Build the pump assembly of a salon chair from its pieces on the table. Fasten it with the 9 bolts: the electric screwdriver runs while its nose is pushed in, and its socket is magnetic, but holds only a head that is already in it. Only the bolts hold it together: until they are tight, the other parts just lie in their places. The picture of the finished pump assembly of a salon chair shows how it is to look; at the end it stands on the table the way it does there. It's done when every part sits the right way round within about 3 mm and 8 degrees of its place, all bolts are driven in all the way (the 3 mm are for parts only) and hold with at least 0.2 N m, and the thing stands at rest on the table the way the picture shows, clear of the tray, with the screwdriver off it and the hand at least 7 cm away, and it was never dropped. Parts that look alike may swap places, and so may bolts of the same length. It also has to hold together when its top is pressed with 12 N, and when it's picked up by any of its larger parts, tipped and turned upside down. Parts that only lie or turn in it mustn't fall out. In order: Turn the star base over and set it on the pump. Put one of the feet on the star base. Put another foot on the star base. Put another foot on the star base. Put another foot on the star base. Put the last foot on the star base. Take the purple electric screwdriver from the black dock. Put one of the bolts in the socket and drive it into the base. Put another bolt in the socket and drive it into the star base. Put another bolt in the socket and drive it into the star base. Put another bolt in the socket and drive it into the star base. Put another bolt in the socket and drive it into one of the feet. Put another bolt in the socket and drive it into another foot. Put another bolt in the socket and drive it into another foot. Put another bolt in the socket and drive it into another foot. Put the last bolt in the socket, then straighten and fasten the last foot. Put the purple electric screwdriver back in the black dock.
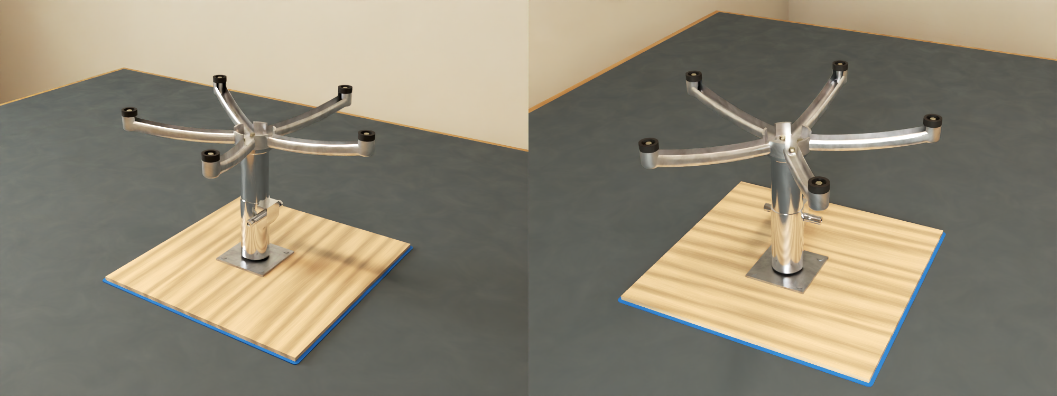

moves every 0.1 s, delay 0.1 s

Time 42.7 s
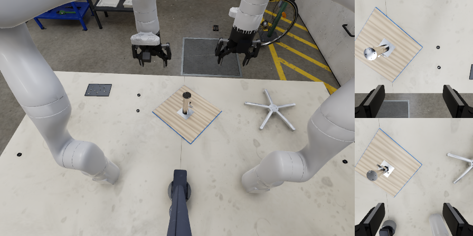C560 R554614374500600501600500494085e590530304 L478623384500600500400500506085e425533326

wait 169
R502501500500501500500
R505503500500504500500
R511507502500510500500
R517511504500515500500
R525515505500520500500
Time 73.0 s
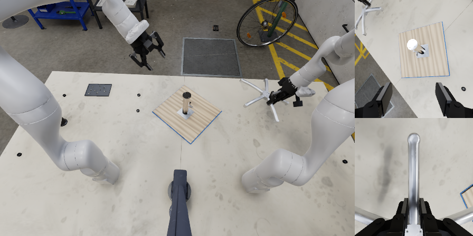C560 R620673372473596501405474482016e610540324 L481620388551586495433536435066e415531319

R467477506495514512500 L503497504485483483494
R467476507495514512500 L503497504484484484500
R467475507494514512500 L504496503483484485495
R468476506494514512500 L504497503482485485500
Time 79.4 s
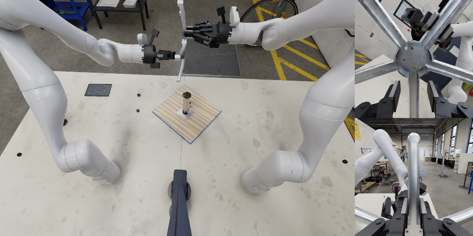C560 R510594396400499508508500600016e595541332 L506616390600500492494440420043e398553358

L500500500500500500460
L500500500500500500460
L500500500500500500478
hold
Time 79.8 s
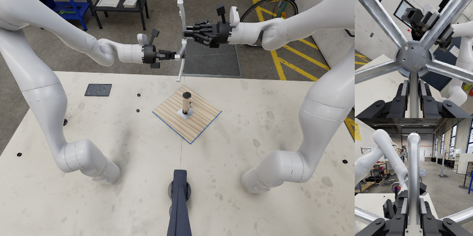C560 R510594396400500508508500600016e595541332 L506616390600500492494440420016e398553358

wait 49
R500500500500499500526
hold
R500500500500500500500
hold
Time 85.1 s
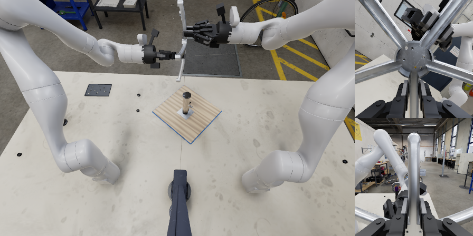C560 R510594396400499508508500600018e595541332 L506617390600500493494440420016e398553358

hold
L500499500
hold
hold
R503500500
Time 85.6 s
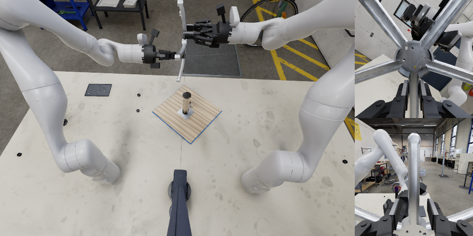C560 R510594396400500508508500600042e595541332 L506616390600500492494440420016e398553358

R507500500
R515500500
R522500498
R531502497500500499500 L500501499500500501500
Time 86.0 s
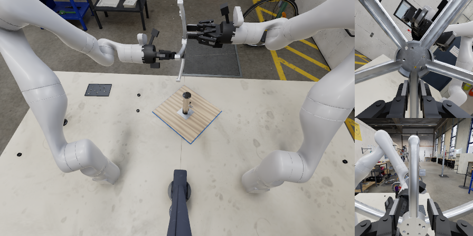C560 R514594396400500508508500600042e596541332 L506616390600500492494440420016e398553358

R537504494500500497500 L499502498499500502500
R540509491501500494500 L499504497497500505500
R540514486502501490500 L498506495495499509500
R542518483502501487500 L498509492494499513500
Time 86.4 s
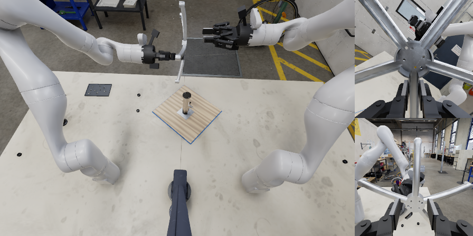C560 R530597393401506509509498600042e601540328 L506618389600505492497437422016e399551356

R542520479502501485500 L498511491494499516500
R542522477502501485500 L497512490493499517500
R542522476502501485500 L497511490493498517500
R544523476502500485503 L497511490493497517500
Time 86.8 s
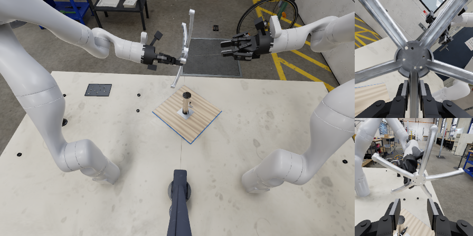C560 R548605383404526512511493599042e602535318 L504623385596527493514431429016e405543345

R543522476502500485500 L497510490493497517500
R543522477502500486500 L497510491493496517500
R543521476502500486496 L497511491494496517500
R544521476501500487500 L497511491494495517500e522488473
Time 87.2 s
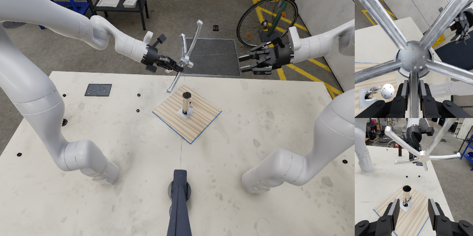C560 R567615373412544515510488599045e602533309 L503627381587549493535429439016e412536333

R542520477501499487500 L496510491495495516500e524490474
R541521478501499488495 L497509491495495516500
R540519478501500488500 L497510491495495516500e517494479
R541519478500500488500 L497509491496494516500
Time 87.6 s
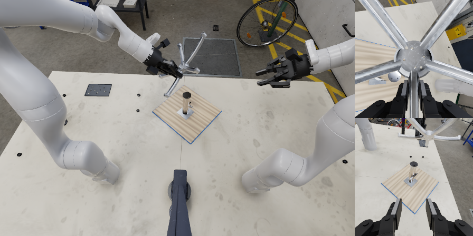C560 R585623362421559516508485598038e603531304 L501632377573568494556436448016e420532323

R540518479500499488500 L496509492497494515500e515496482
R539519480501499489500 L496509492497494514500
R537518480501499489500 L497509492496494514500e513498489
R537518480500500489503 L498509492497494514500
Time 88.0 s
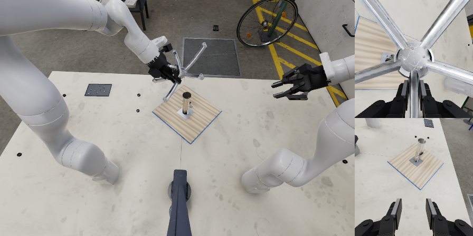C560 R601631353431570516506482598038e604531301 L500636373557582496573447457016e427530316

R537518480500500489500 L497509492498494514500e514499492
R538519480500500489500 L497510491498493515500
R538519479501499489493 L497510491498493515500e516501494
R539519479501499489500 L497511491499493515500
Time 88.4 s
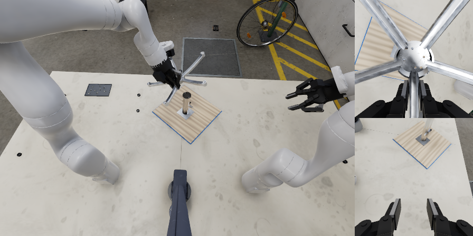C560 R617639344442580517503481598041e605531300 L498640370539592497587463467016e432530312

R540520479500499489493 L496512491499493515500e520502496
R542521478500499488500 L496513491499492516500
R544522477500500487500 L496516490499492516500
R544522477500500487500 L496516491500493514500
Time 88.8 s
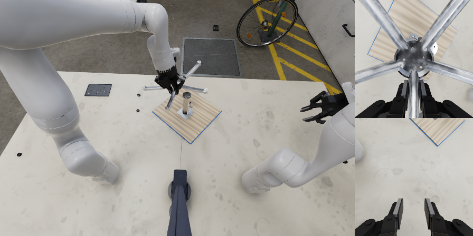C560 R635648334456588517498480598034e609531300 L496645366517599499596483479016e440531311

R543522477500499487500 L497514493500494512500e523506500
R543523477500499486503 L498512494500495509500
R542523477500500486503 L499509496501497506500
R542523477499500485503 L500504499
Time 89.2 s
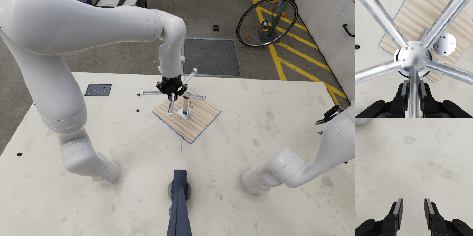C560 R653658324473595517494481598034e613533300 L495650363502600500599499487016e449533311

R542524477499499485503 L500502499500500501500
R542525477499499484495 L500500500
R542525478499499483500
R537524480499499483500e510504503
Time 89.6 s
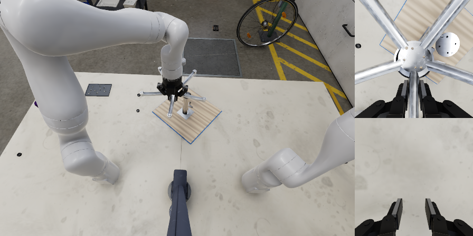C560 R672668314494599515488484598031e618534300 L495651363500600500599500488016e451533311

R533523482499499484500
R528521485499500485500
R521519489499500486500
R516516492499500488500
